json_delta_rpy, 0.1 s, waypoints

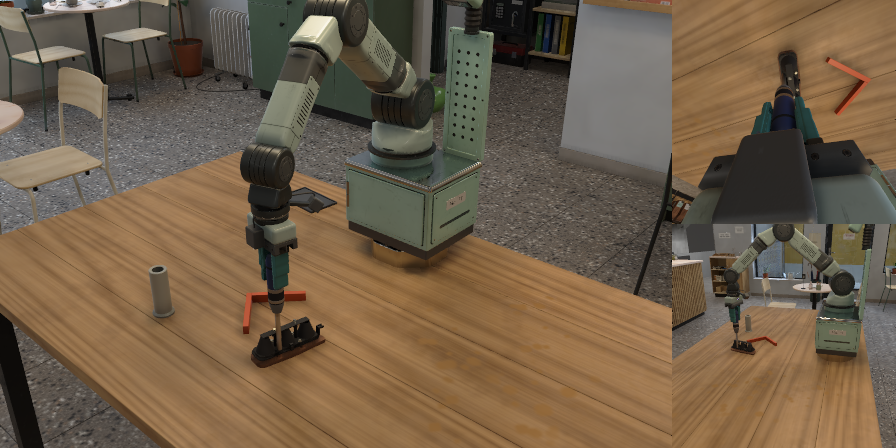R 525 90 188, 0 0 -100, -18 -98 0, 31. Camera 1294 986 883, -65 -62 -45, -69 73 -1

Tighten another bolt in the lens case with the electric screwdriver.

{"arm": {"position": {"x": -9.0, "y": 1.3, "z": 2.1}, "rotation": {"roll": -0.5, "pitch": -3.2, "yaw": 0.0}, "grip": 0.00}}
